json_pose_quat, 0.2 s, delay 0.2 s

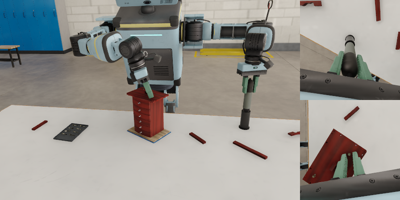R 522 88 206, -6 33 -94, 97 25 3, 15. L 385 501 188, -1 -1 -100, 34 -94 0, 32. Base. Camera 1452 287 575, -90 -20 -38, -20 98 -4
{"right": {"position": [0.522, 0.088, 0.206], "rotation": [0.124, -0.601, -0.781, -0.114], "gripper": 0.015}, "left": {"position": [0.385, 0.501, 0.188], "rotation": [0.003, 0.985, 0.173, -0.003], "gripper": 0.032}, "base": [0.000, 0.000, 0.000]}

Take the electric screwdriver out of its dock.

{"right": {"position": [0.524, 0.082, 0.235], "rotation": [0.124, -0.599, -0.783, -0.114]}, "left": {"position": [0.382, 0.501, 0.242], "rotation": [0.000, 0.985, 0.173, -0.005], "gripper": 0.000}}
